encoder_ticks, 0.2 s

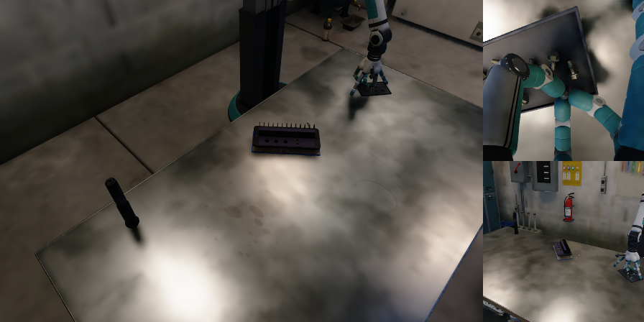R joints 9 64 83 0 33 -166, 643 -87 13, 0 0 -100, -92 39 0, 9, tips 0 -12 130, 96 -31 142, 8 10 131, -8 10 131, -104 -34 137. Torso joints 755. Base. Camera 1110 -1435 973, -45 46 -76, 72 69 -1
2146,2773,2995,2052,2422,160,9,0,-12,130,96,-31,142,8,10,131,-8,10,131,-104,-34,137,755,0,0,2048

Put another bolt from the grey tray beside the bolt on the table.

2146,2763,3001,2051,2428,162,7,0,-12,130,95,-31,142,7,10,131,-7,10,131,-103,-34,137,755,0,0,2048
